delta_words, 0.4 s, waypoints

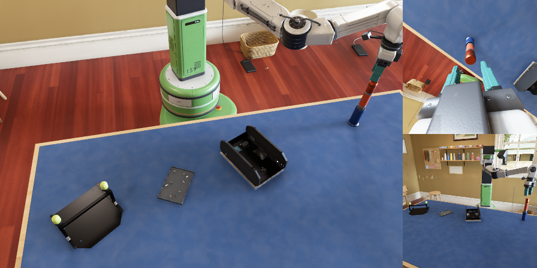R 670 787 996, 0 100 1, -45 0 -89, 50. Base. Camera 1819, 0 75 66, 100 0 0

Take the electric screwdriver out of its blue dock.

R right 3 down 7 near 4 cw 3 B500500500
